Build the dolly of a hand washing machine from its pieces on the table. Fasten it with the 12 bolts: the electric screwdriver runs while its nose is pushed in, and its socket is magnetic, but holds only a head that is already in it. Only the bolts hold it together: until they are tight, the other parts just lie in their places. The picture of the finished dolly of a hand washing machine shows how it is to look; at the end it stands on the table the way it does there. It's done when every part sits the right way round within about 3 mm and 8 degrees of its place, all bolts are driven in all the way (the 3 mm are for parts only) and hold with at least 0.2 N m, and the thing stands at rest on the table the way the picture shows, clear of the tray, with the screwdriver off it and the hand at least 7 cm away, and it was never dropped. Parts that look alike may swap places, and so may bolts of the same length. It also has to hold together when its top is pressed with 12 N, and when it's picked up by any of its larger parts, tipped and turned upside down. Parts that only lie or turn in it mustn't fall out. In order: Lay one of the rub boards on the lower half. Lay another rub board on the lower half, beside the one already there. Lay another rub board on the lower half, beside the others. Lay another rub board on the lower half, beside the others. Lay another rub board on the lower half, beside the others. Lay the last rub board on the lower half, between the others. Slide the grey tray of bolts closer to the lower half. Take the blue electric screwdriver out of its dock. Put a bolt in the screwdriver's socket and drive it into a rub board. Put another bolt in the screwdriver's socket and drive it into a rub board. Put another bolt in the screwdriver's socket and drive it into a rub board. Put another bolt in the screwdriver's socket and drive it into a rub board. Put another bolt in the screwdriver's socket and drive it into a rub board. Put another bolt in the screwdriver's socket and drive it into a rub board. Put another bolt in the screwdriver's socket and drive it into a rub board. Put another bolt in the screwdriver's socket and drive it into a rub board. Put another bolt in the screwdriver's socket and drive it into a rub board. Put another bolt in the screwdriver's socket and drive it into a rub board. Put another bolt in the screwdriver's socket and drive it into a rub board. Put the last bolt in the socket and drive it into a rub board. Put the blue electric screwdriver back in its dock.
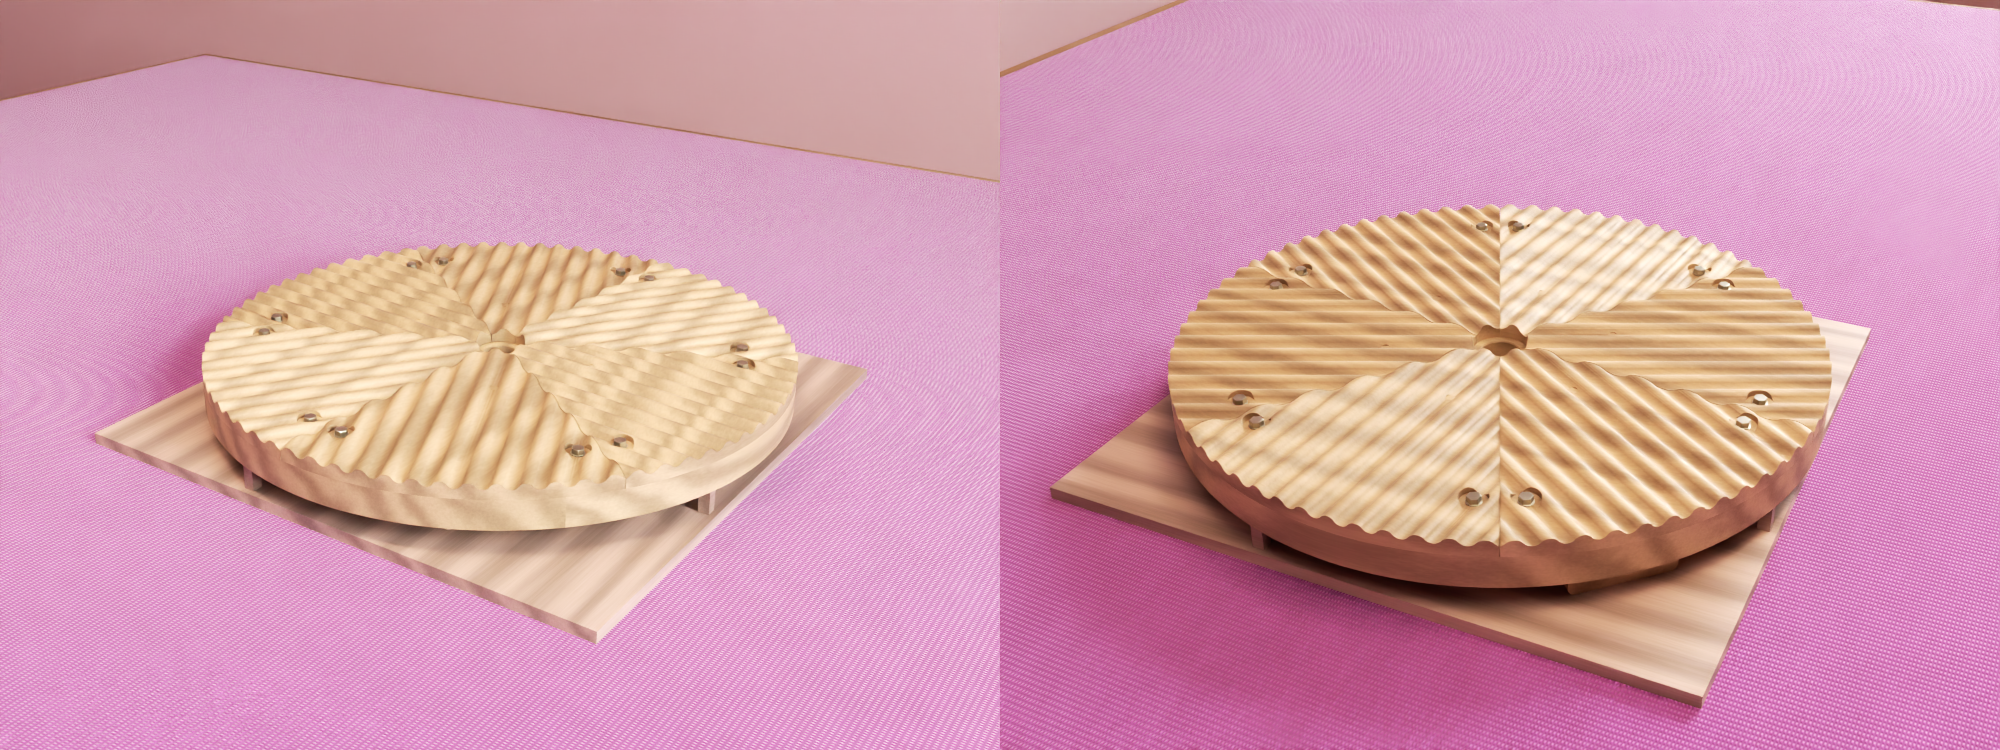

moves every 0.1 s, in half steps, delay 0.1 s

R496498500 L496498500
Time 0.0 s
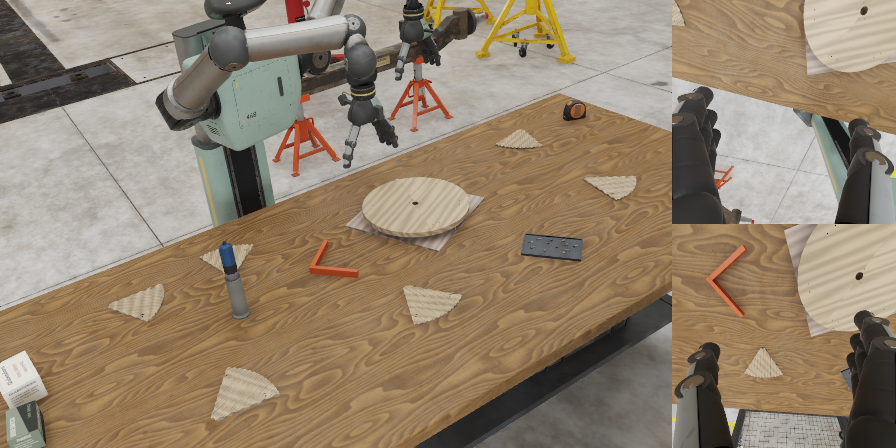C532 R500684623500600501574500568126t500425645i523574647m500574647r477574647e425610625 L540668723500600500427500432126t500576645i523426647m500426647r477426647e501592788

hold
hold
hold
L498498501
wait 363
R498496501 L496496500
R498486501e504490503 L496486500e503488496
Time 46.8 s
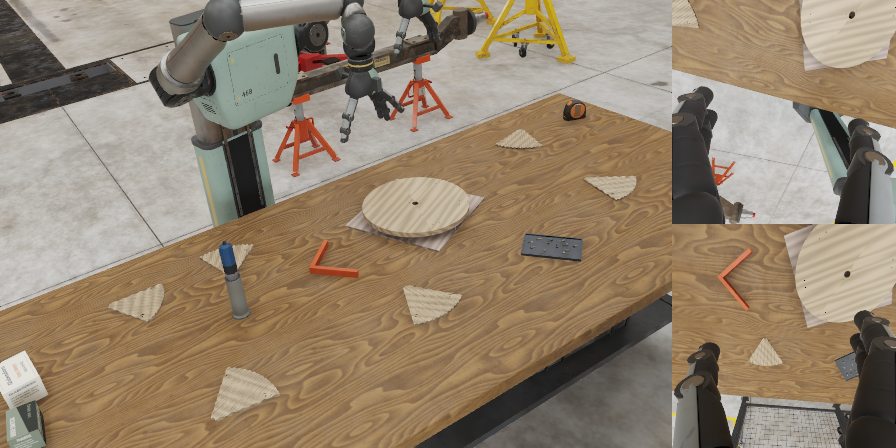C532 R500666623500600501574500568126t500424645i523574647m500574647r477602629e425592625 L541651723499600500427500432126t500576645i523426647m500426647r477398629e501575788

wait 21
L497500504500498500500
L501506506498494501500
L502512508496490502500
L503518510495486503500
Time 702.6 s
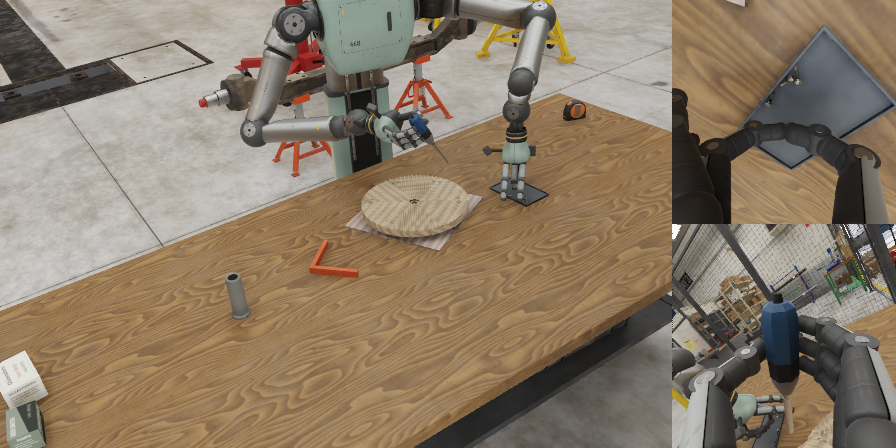C532 R535688658570484430444550433025t500477645i523519647m500519646r477519646e412709730 L607751674500599485537514592000t500509629i523408638m500495631r477408637e635649746

L509514509
L505512504
L501512502
L498510501t500497498m500502500
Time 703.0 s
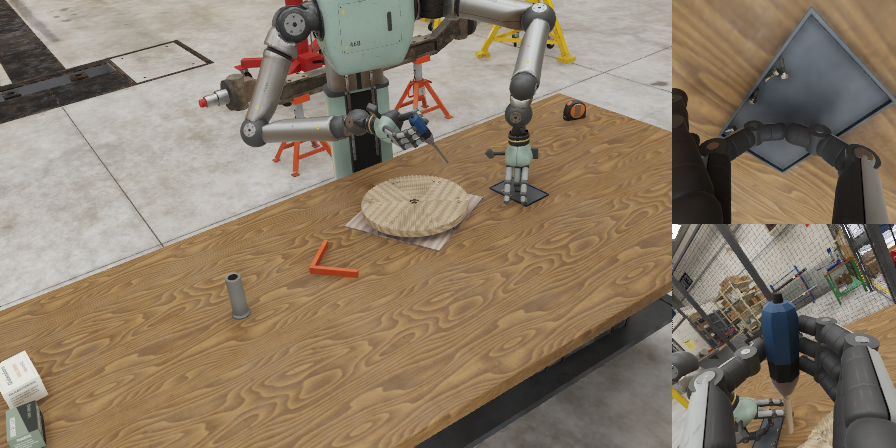C532 R535688658570484430444550433025t500477645i523519647m500519646r477519646e412709730 L609755676502599487537512592000t500509629i523408638m500495631r477408637e635650746

Lt500499499m500501500
Lt500501500m500499500
hold
Lt500501500m500498500
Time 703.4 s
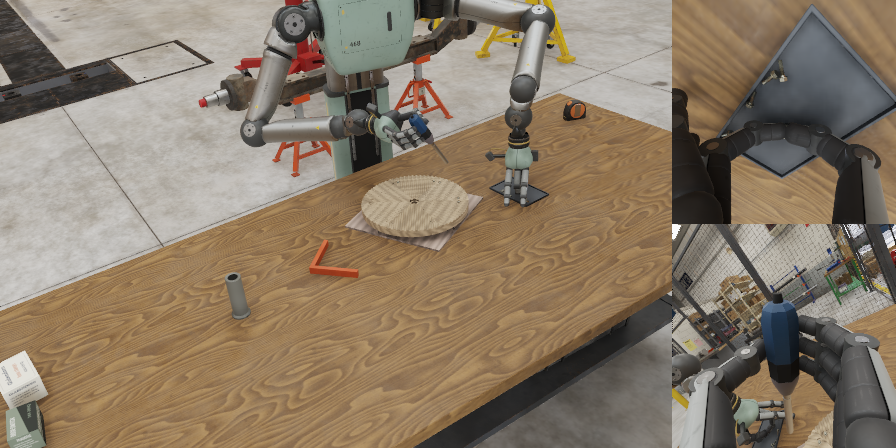C532 R535688658570484430444550433025t500477645i523519647m500519646r477519646e412709730 L609756676502599487537512592000t500510629i523408638m500495631r477408637e635651746

Lt500502500i500499500m500498500r500499500
Lt500505500i500495496m500494500r500494496
Lt500504500i500493495r500493495
hold
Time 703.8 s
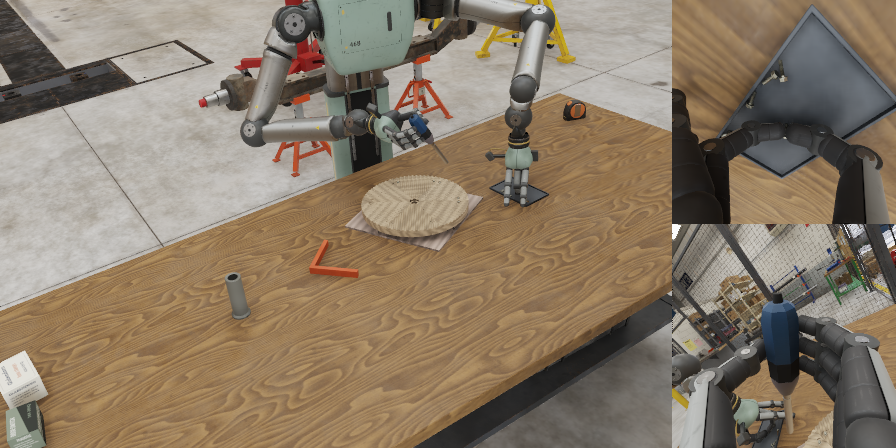C532 R535688658570484430444550433025t500477645i523519647m500519646r477519646e412709730 L609756676502599487537512592001t500511629i523406637m500493631r477406636e635651746

hold
hold
L499496503
L499492503
L498486501i500499499r500499499
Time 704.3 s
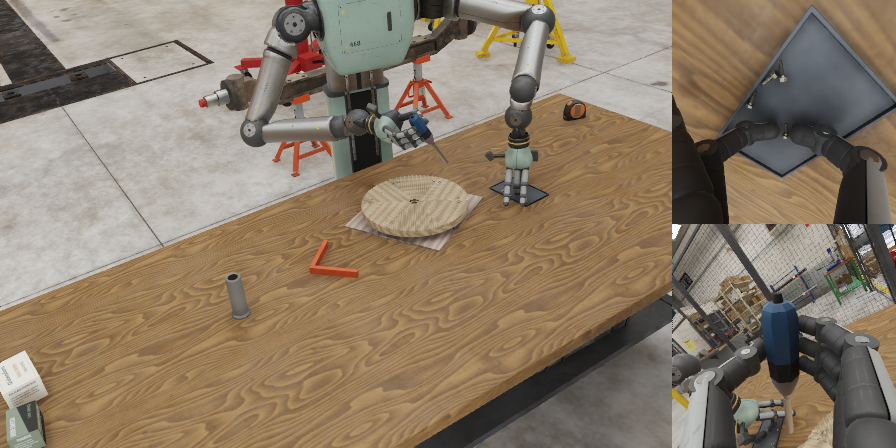C532 R535688658570484430444550433025t500477645i523519647m500519646r477519646e412709730 L609756676502599487537512592008t500514629i523401632m500489631r477401632e635651746

L498484501t500499500i500498498r500498498
Lr500497498
Li500498498
L499498503
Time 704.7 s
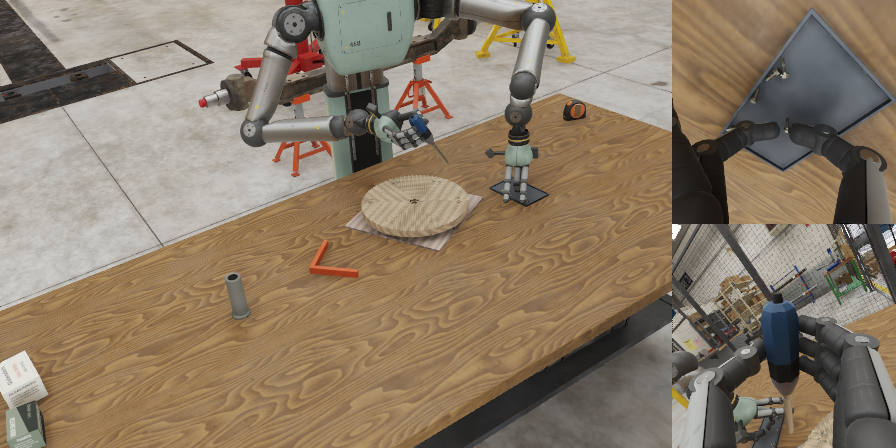C532 R535688658570484430444550433025t500477645i523519647m500519646r477519646e412709730 L609754676502599486537512592007t500514629i523399631m500489631r477399630e635650746

Li500499499
Li500499499
Lr500500499
hold
Lr500499499
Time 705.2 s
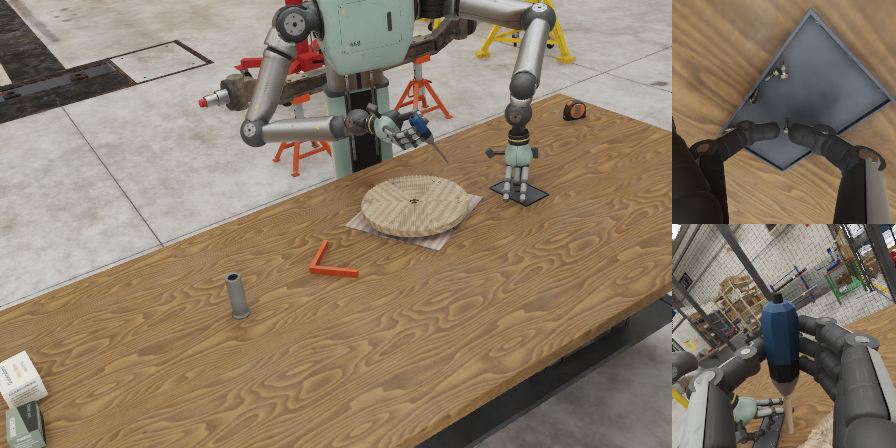C532 R535688658570484430444550433025t500477645i523519647m500519646r477519646e412709730 L609754676502599487537512592007t500513629i523398629m500489631r477399631e635650746

hold
Lr500497498
Lr500497497
Lr500498498
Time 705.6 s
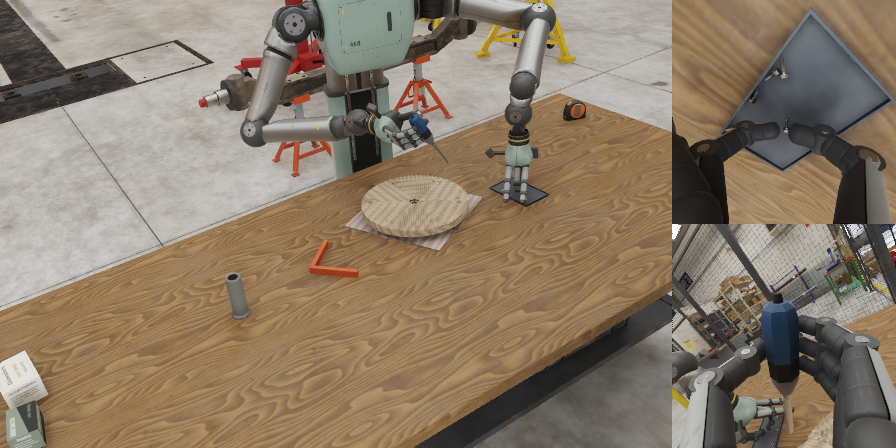C532 R535688658570484430444550433025t500477645i523519647m500519646r477519646e412709730 L609754676502599487537512592007t500513629i523398629m500489631r477399631e635650746

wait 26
Ri500484495
hold
hold
Rr500481493
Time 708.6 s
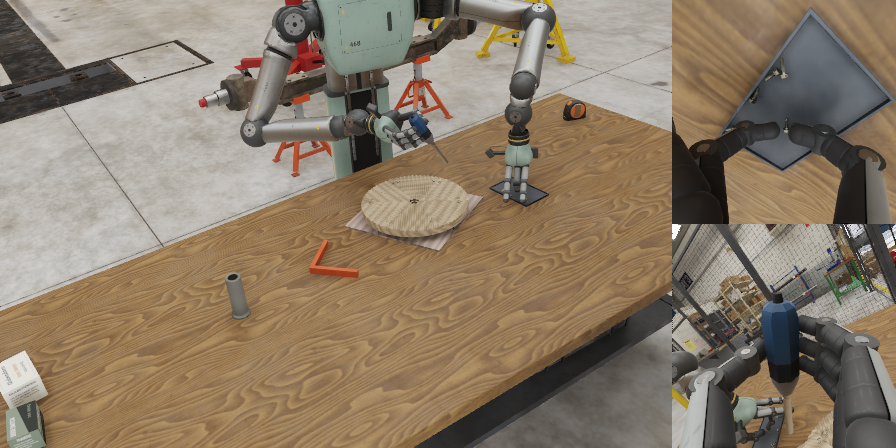C532 R535688658570484430444550433025t500477645i523520647m500519646r477519646e412709730 L609754676502599487537512592007t500513629i523398629m500489631r477398629e635650746

Ri500484494
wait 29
L501498502500498500500
L501500502500494500500
L501502502500494500500
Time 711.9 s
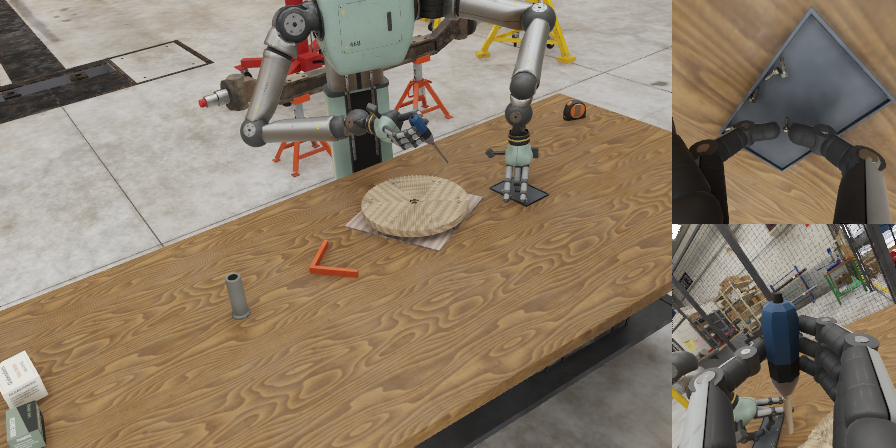C532 R535688658570484430444550433025t500477645i523519647m500519646r477519646e412709730 L609754676502599487536512592007t500513629i523398629m500489631r477398629e635650746

L503504501500494500500
L503504501500494500500
L498506501
L496506502
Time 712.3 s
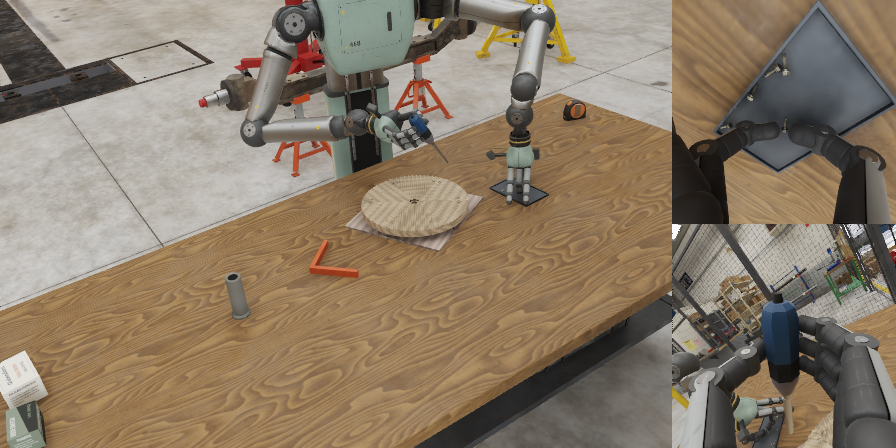C532 R535688658570484430444550433025t500477645i523519647m500519646r477519646e412709730 L610755676503599487532511594007t500513629i523398629m500489631r477398629e635651746

L499506503e495498491
L499504503
hold
hold
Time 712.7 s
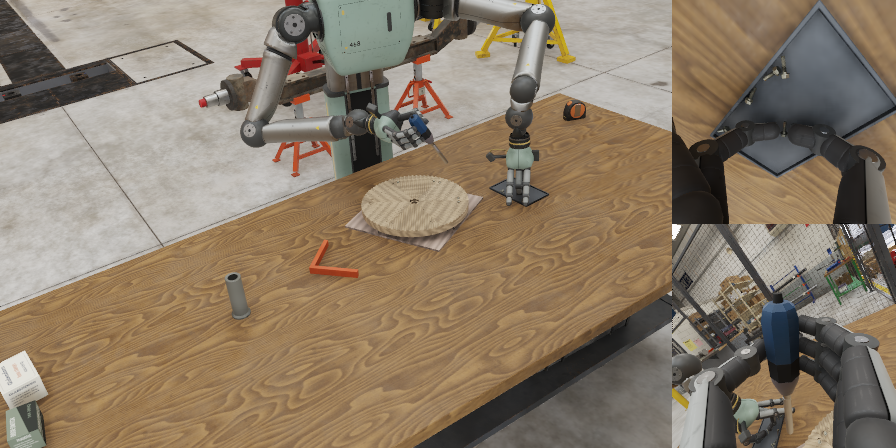C532 R535688658570484430444550433025t500477645i523519647m500519646r477519646e412710730 L610756676503599487532511594006t500513628i523398629m500489631r477398629e634651745

Lt500498501m500504500
Lt500496501m500505500
Lm500505500
Lt500496501m500505500
Lt500497501
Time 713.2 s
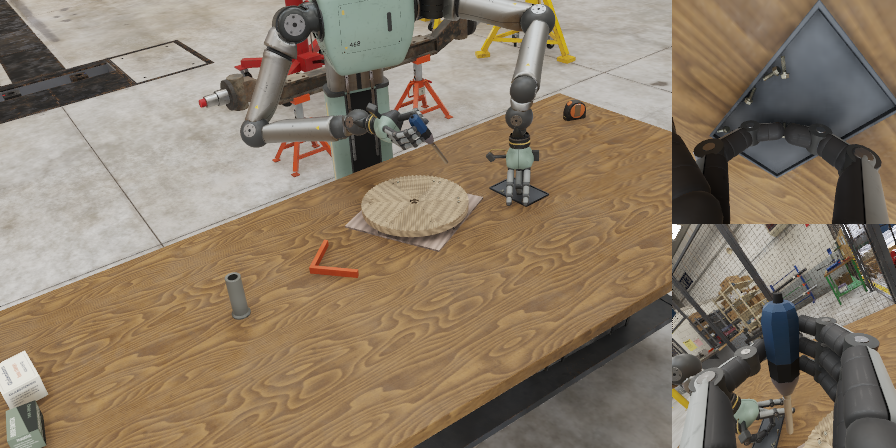C532 R535688658570484430444550433025t500477645i523519647m500519646r477519646e412710729 L610756676503599487532511594000t500509628i523398629m500493631r477398629e634651745

Lt500501500m500501499
L498500501t500499498i500502502m500505496r500502502
L498496501t500498498i500505504m500506496r500505505
L498488501i500506505r500506505
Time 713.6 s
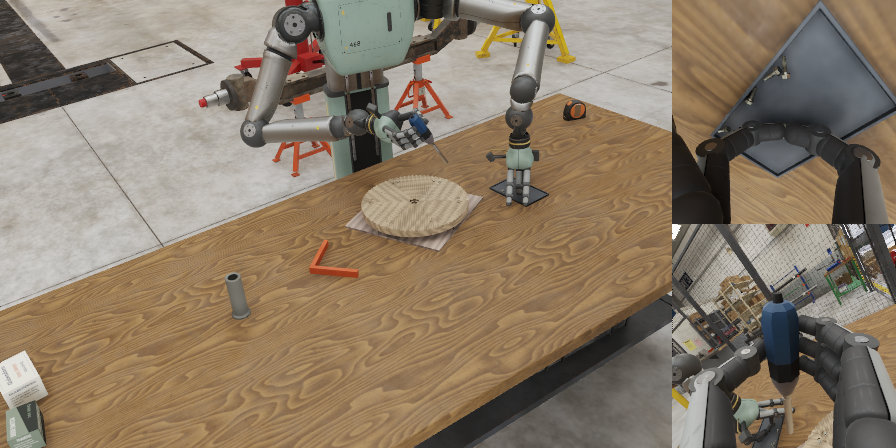C532 R535688658570484430444550433025t500477645i523519647m500519646r477519646e412710729 L610756676503599487532511594000t500509628i523398630m500494631r477398630e634651745

L501480502t500497498i500506505m500506497
L499474503t500496498i500506505m500507497r500503502
L498470501t500495497i500507505m500507496r500501500
L498474501i500506504m500508496r500500499
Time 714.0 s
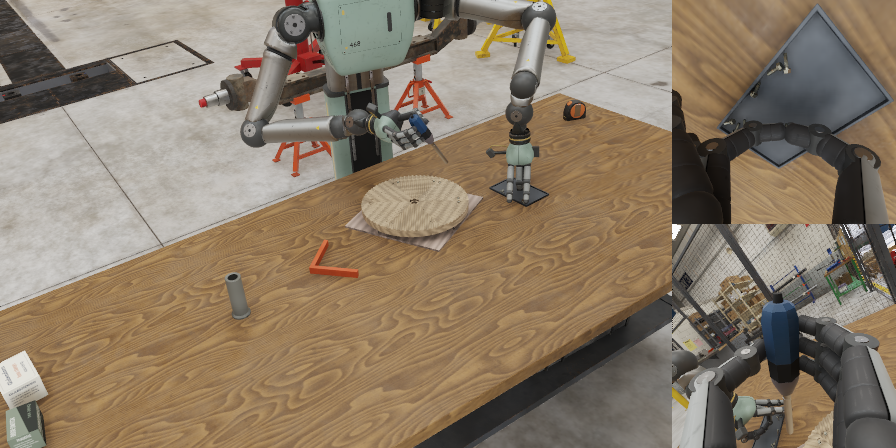C532 R535688658570484430444550433025t500477645i523519647m500519646r477519646e412710729 L610752676503599487532511594000t500509629i523405636m500495631r477408638e635649746

L498484501t500494496i500505503m500509495r500499499
Li500506504m500509494r500498499
Lt500493496i500507504m500510494r500498499
Lt500493495m500510493r500499499
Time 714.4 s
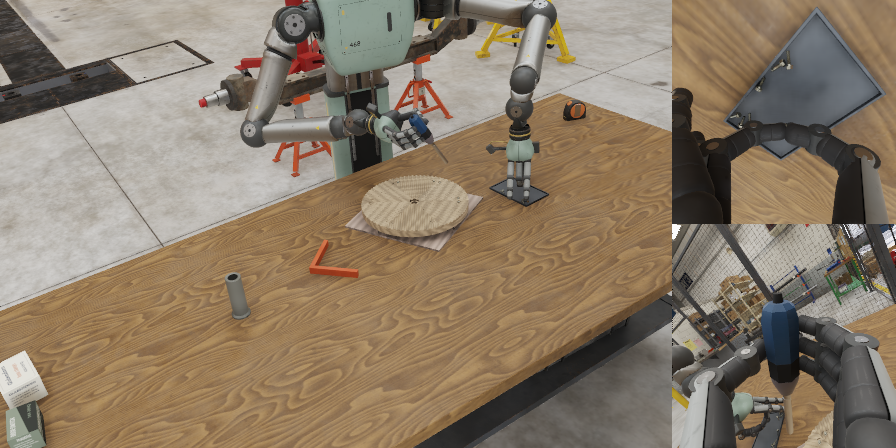C532 R535688658570484430444550433025t500477645i523519647m500519646r477519646e412710729 L610750676503599487532511594000t500509629i523412640m500496631r477410640e636648746

Lt500493496i500504502m500510494
Lt500495497i500503501m500506496
Lt500497498i500499499m500504498r500495497
Li500495497r500492494
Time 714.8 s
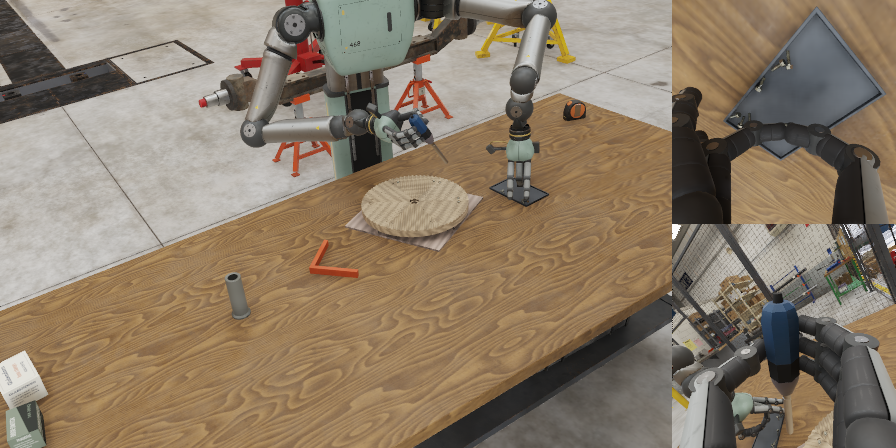C532 R535688658570484430444550433025t500477645i523519647m500519646r477519646e412710729 L610750676503599487532511594000t500509629i523418643m500495631r477414642e636648746

L499486503i500492496r500491494
L499468503500502500500i500493496
L494446501498508501500r500494495
L487432500497520504500i500497498
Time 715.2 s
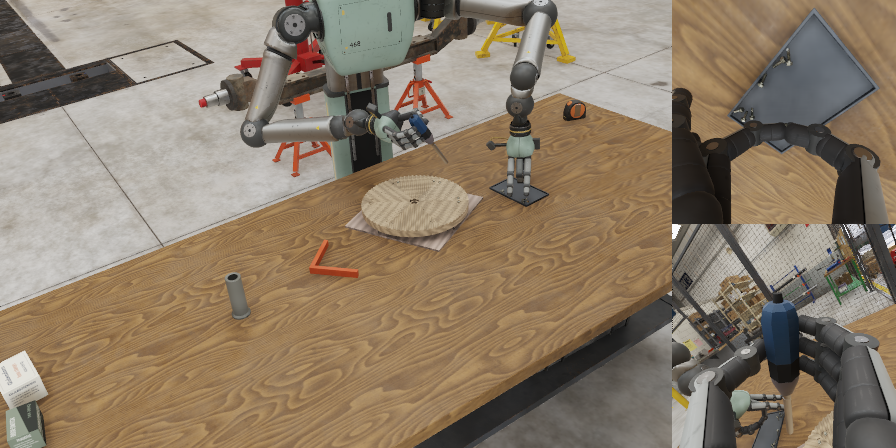C532 R535688658570484430444550433025t500477645i523519647m500519646r477519646e412710729 L610746676503599487533512594000t500509629i523410639m500495631r477407637e636646747

L476444502495540507500
L467464502490560510500r500496497e515482524
R498498501e500498500 L462480501483572511500
Rm500482493 L461486499481574511500
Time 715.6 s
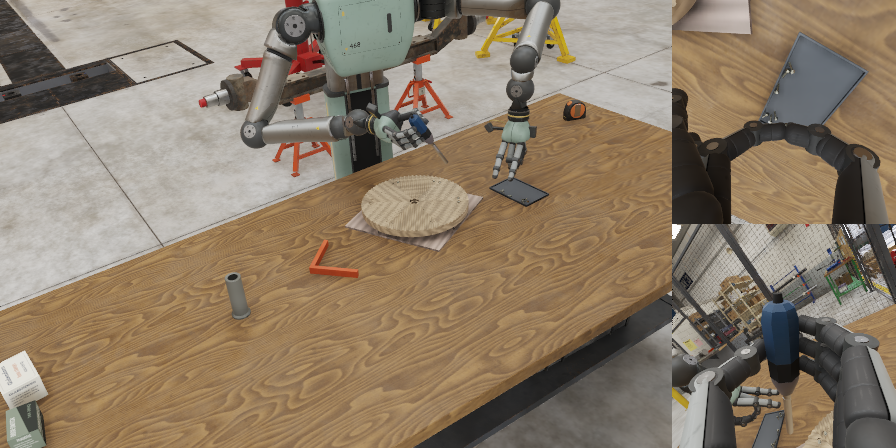C532 R535688658570484430444550433025t500477645i523519647m500519646r477519646e412710729 L604736676491598482562520576000t500509629i523408638m500495631r477407637e639641751

R499496503500500500500 L459490500478570510500
L460496501474570510500t500496497
L461492499470568507500
L461492499467568507500
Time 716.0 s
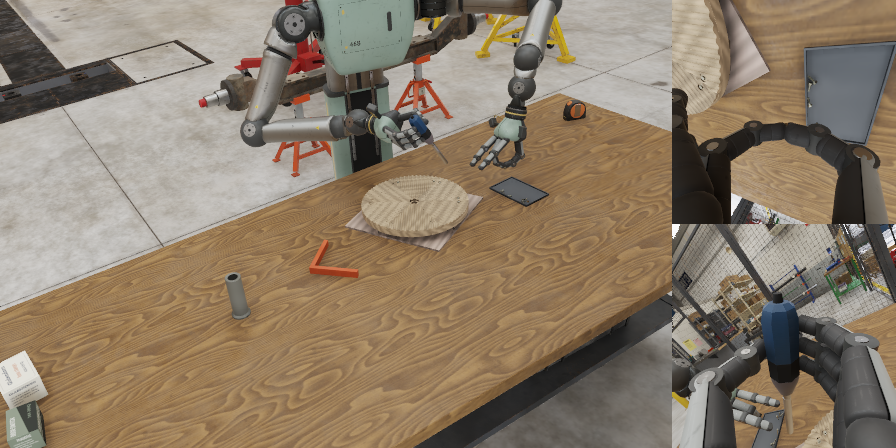C532 R535688658570485430444550433025t500477645i523519647m500519646r477519646e412709730 L595734675473593474589535529000t500509629i523408637m500495631r477405635e642641757

L459490500464566506500
L459490500461564503500
L459492500458562502500
L460492501455560502500
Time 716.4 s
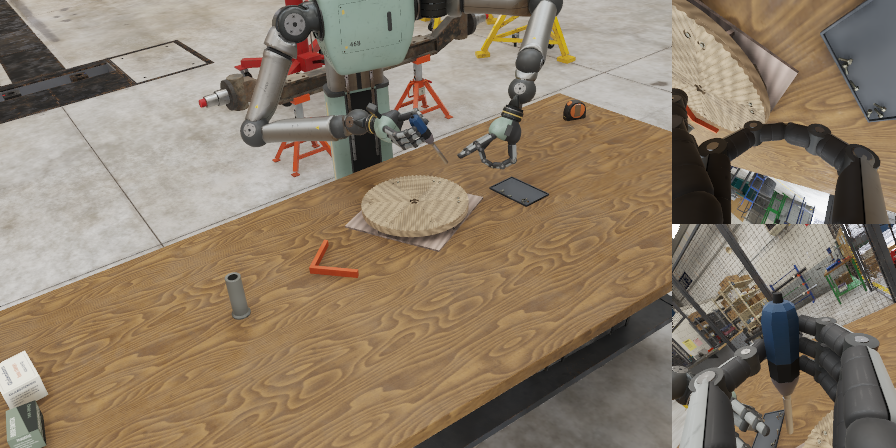C532 R535688658570485430444550433025t500477645i523519647m500519646r477519646e412709730 L586732674455583468589537473000t500509629i523408637m500495631r477405635e644643762

L459492500453558501500
R498498501 L456492499450558500500
L448490497449552498500e498508496
L435488494449546498500
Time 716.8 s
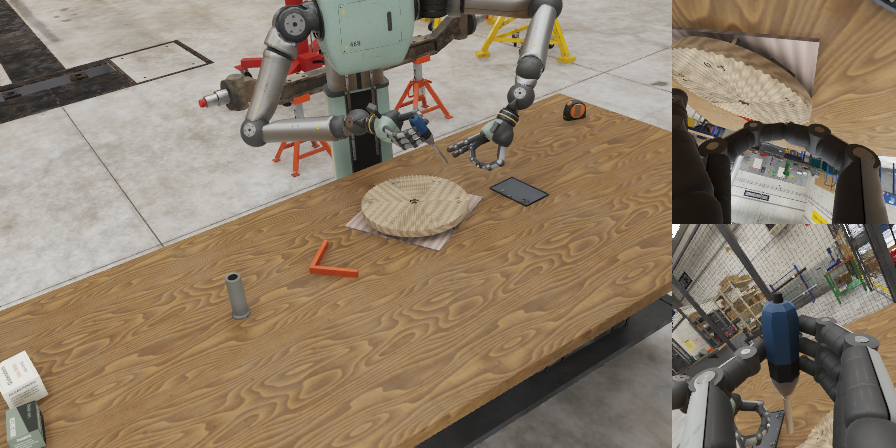C532 R535688658570485430444550433025t500477645i523519647m500519646r477519646e412709730 L577730673440571463567519428000t500509629i523408637m500495631r477405635e645646765

R498496501 L425486488463532500500m500504499
L428488485484514500500
L442490486495504498500
L461494492
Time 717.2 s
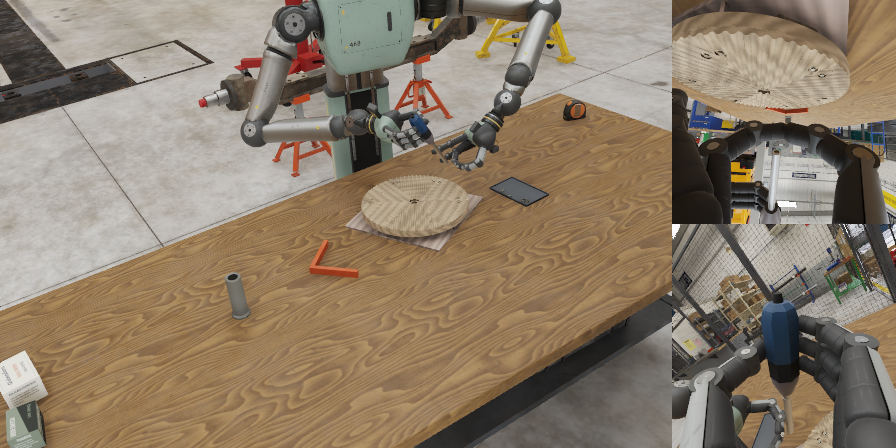C532 R535688657570485430444550434025t500477645i523519647m500519646r477519646e413709729 L562728670433563461551500414000t500509629i523408637m500496631r477405635e643648760

L481496499m500503499
L495498503498500501500
L499498503
hold
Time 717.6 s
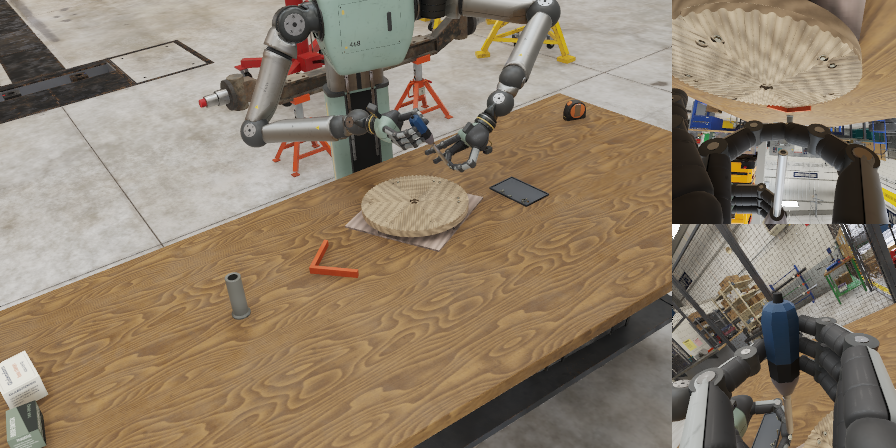C532 R535688657570485430444550433025t500477645i523519647m500519646r477519646e413709729 L558727669433563460550500414000t500509629i523408637m500496631r477405635e642649758

hold
hold
Rt500532484
hold
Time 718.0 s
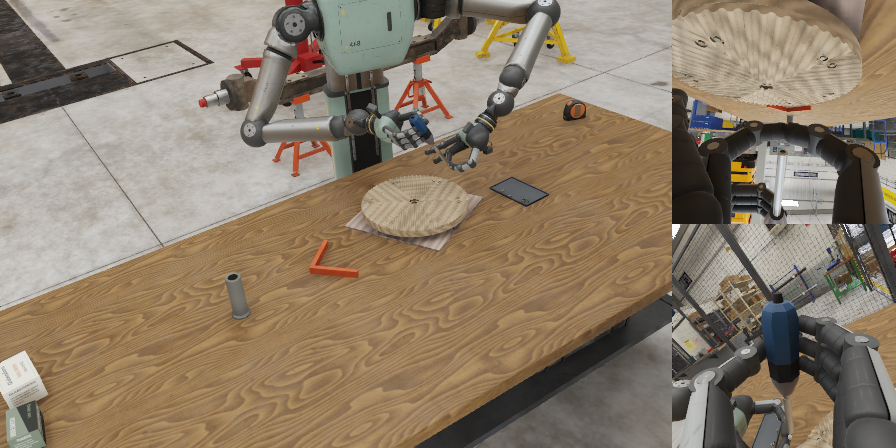C532 R535688657570485430444550434025t500477645i523519647m500519646r477519646e413709730 L558727669433562460550500414000t500509629i523408637m500496631r477405635e642649758

hold
hold
Rt500532485
hold
hold
hold
hold
hold
hold
hold
hold
hold
hold
hold
hold
hold
hold
hold
hold
hold
hold
hold
hold
hold
hold
hold
hold
hold
hold
hold
hold
hold
hold
hold
hold
hold
hold
hold
hold
hold
hold
hold
hold
hold
hold
hold
hold
hold
hold
hold
hold
Ri500483494
hold
hold
hold
hold
hold
hold
hold
hold
hold
hold
hold
hold
hold
hold
hold
hold
hold
hold
hold
hold
hold
hold
hold
hold
hold
hold
hold
hold
hold
hold
hold
Rr500480492
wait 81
Rt500531485
L493490499
L486480496i500501500r500499499
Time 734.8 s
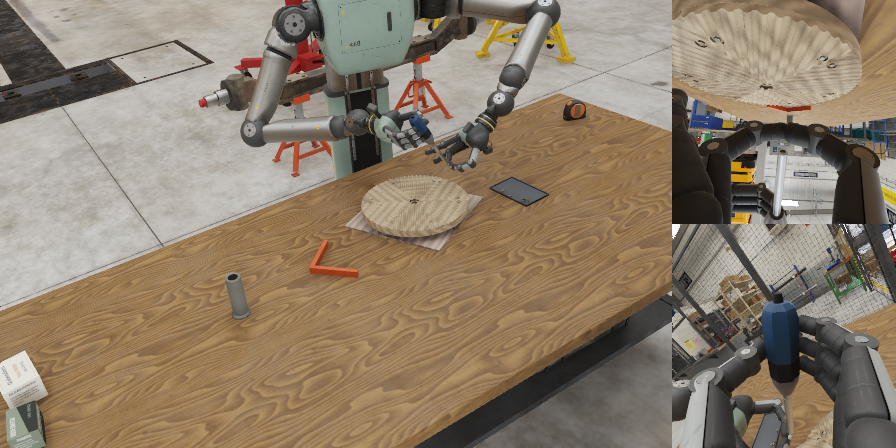C532 R535688657570485430444550433025t500477645i523520647m500519646r477519646e413709730 L558727669433563460551500414000t500509629i523408637m500496631r477405635e642649758

L484480495i500501501
L487486498i500502501r500500499
L493488499r500499499
L496486500i500502501
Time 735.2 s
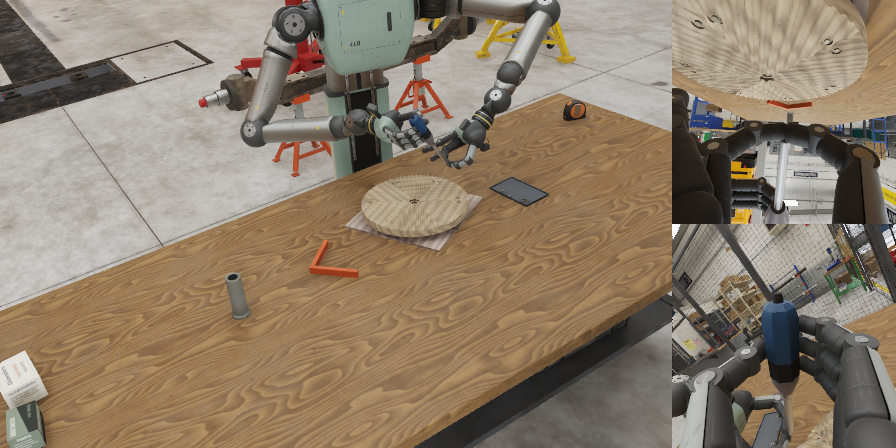C532 R535688657570485430444550434025t500477645i523520647m500519646r477519646e413709730 L556724668433562460551500414000t500509629i523410638m500496631r477407637e641648756

L496488500i500501501
L493488499500500500500i500501501r500497498
L492488498
L492488498r500498498
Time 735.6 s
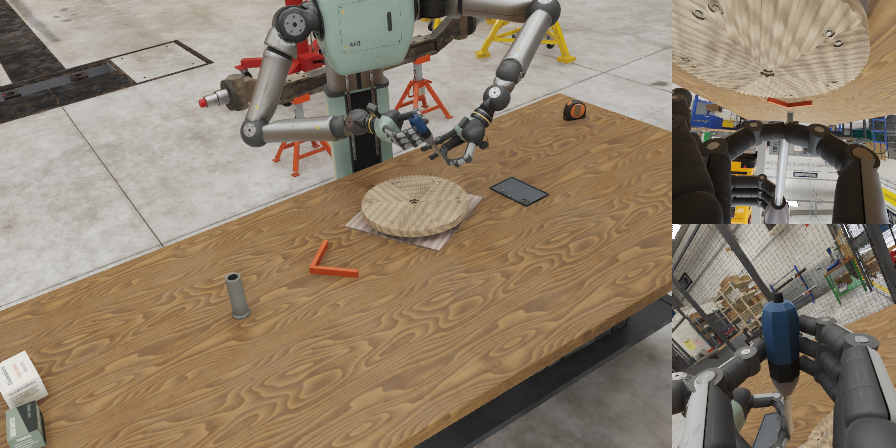C532 R535687657570484430444550434025t500477645i523520647m500519646r477519646e413709729 L555722668433563461551500414000t500509629i523411639m500496631r477408638e641647756

L492486498i500501501
L492484498
Ri500483493 L494486497r500503502
Lr500505503
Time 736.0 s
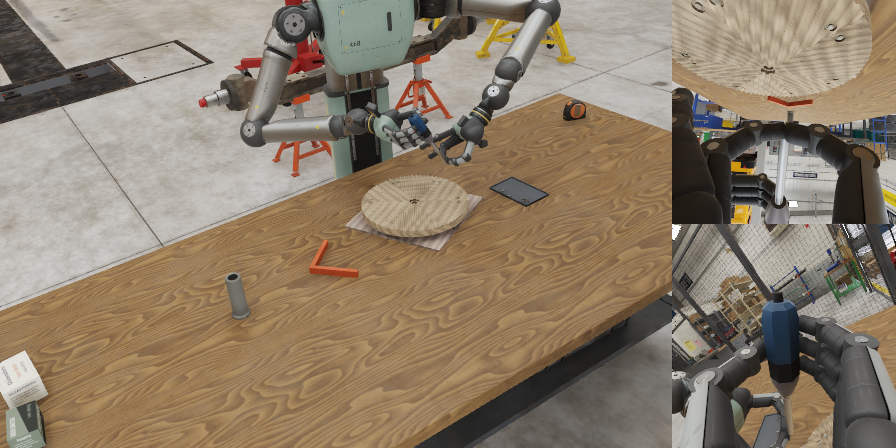C532 R535687657570484430444550433025t500477645i523520647m500519646r477519646e412709729 L554721667433563461551500414000t500509629i523412640m500496631r477407636e641647756

L495490498i500500499
Li500499499r500504502
L497494499i500500499
L501500502i500501500
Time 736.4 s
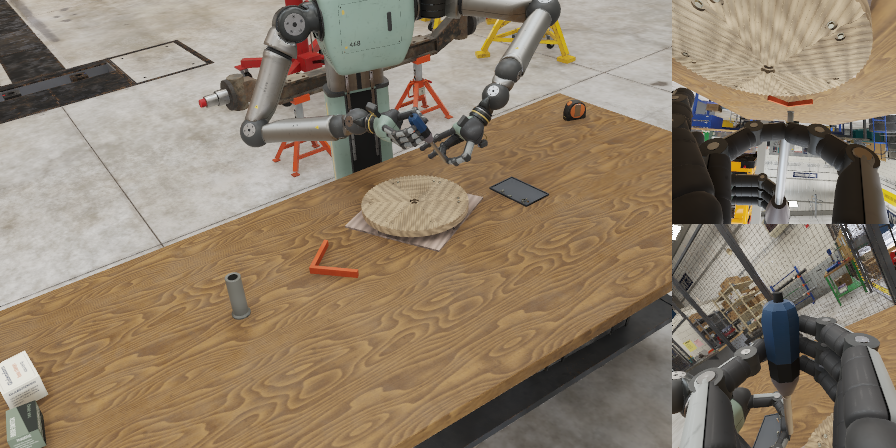C532 R535687657570484430444550433025t500477645i523520647m500519646r477519646e412709729 L554721667433563461551500414000t500509629i523412640m500496631r477412640e641647755

L501500502
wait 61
Rt500531486
hold
hold
hold
hold
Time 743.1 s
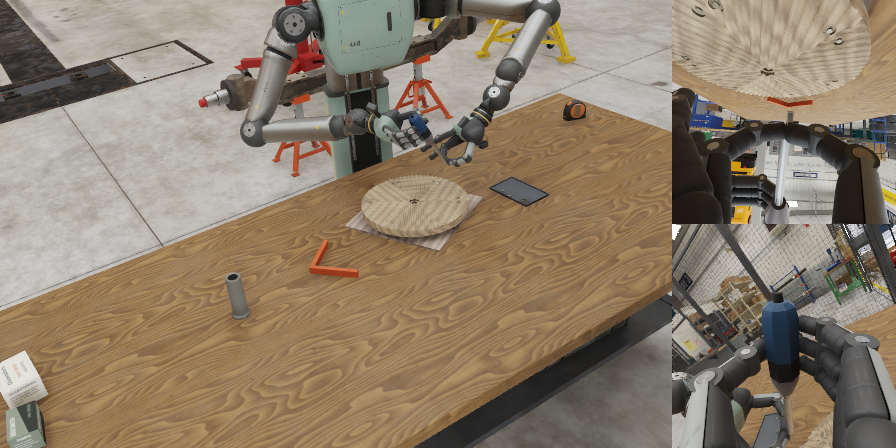C532 R535687657570484430444550433025t500477645i523520647m500519646r477519646e412709729 L555722668433563461551500414000t500509629i523414640m500496631r477413640e641647756

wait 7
L497496499t500498498m500501499
L498498501t500499500m500501500
L499500503t500501500m500499500
L502502504e498496496
L505508504t500502500m500498500
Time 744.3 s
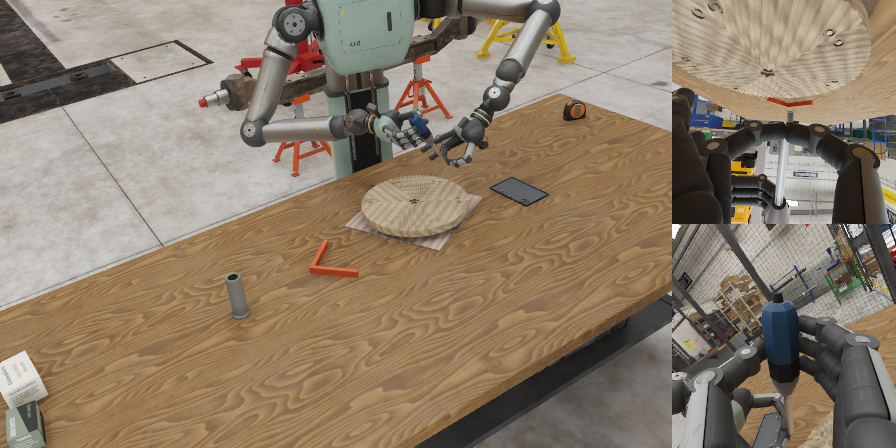C532 R535688657570485430444550433025t500477645i523520647m500519646r477519646e412709729 L555722668433563461551500414000t500509629i523414640m500495631r477413640e641647756

L507514505m500498500
R496494500i500483494 L515516510t500505500i500498499m500494500r500498499
R488486500 L525506512t500504500i500492495m500494500r500492495
R479480500498498501500 L539502513504496500500t500501500i500488492m500497500r500490493
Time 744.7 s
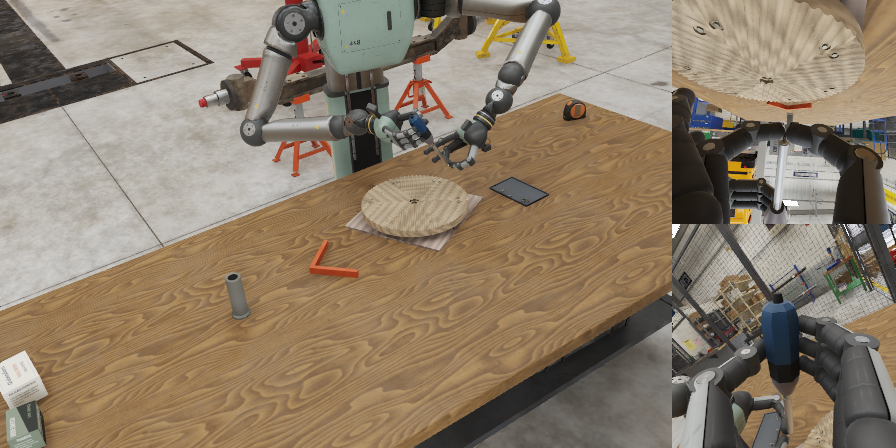C532 R535688657570485430444550434025t500477645i523519647m500519646r477519646e412709730 L558725669433563461551500414003t500512629i523413640m500492631r477412640e641648757

R470476503496494502500 L561500515512490500500t500501500i500488492m500497500r500490493
R466478509496488505500 L568502513524478503500i500491494r500492494
R466488521491478509500 L559506504540460506500r500494495
R470500532487470514500 L546510497549446507500i500498498
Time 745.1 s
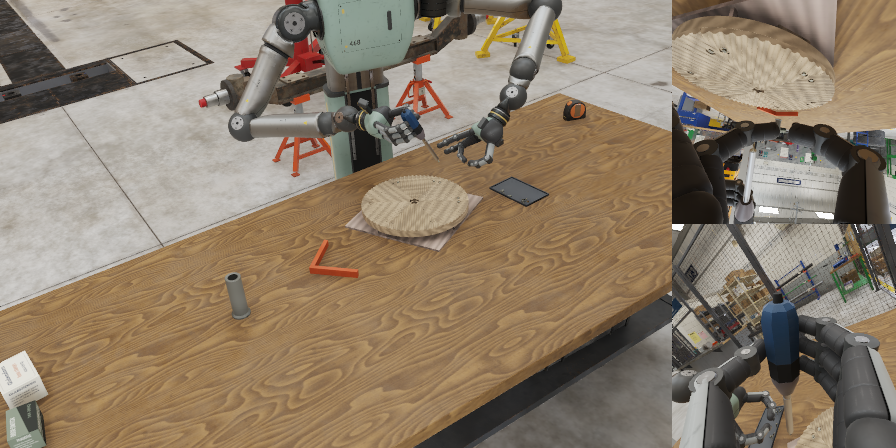C532 R529684659575485436448546428025t500477645i523519647m500519646r477519646e404703728 L571726671437567461561512422008t500514629i523399630m500488631r477400632e644646763

R473508538487468514500 L538510495551440506500e497488486
R476510540486468512500 L537510493551438506500
R479508541484466513500 L538510495549436505500i500497497
R480506538483466511500 L538512495543436504500
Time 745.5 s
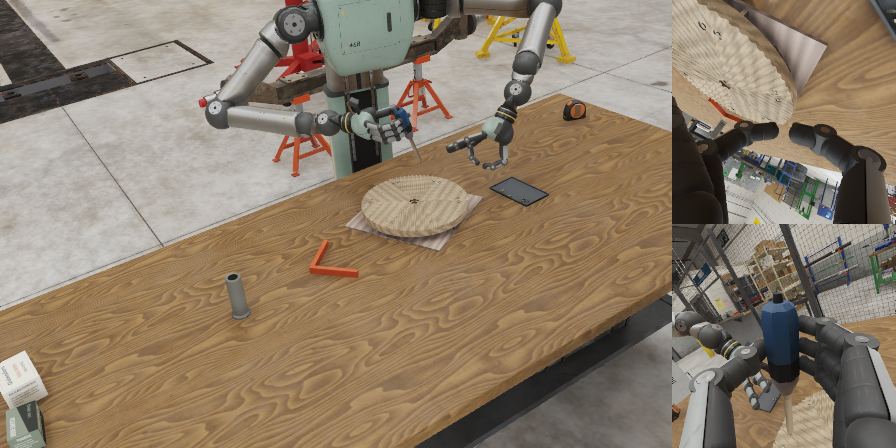C532 R524686667589488457462533413025t500477645i523519647m500519646r477519646e389690726 L580729670450578463586539466008t500514629i523400631m500488631r477398629e644644762

R480508538483466511500 L536512494541432505500
R480508538482468510500 L536512494539430504500
R480510538482466510500 L537510493536428503500e488496474
R481510540483466507500e489464488 L536510494531428503500
